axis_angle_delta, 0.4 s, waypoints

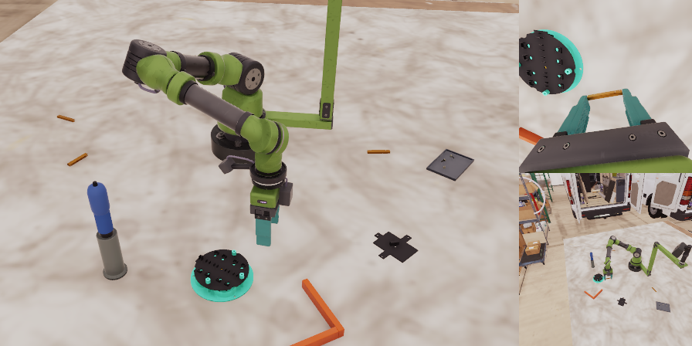R 383 114 61, 0 0 -100, -99 11 0, 60. Camera 1184 208 787, -80 -11 -59, -13 99 0

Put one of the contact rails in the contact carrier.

position: 9.8 -6.3 -0.1; rotation: 0.00 -0.02 -1.00 17.6; gripper: 5.0
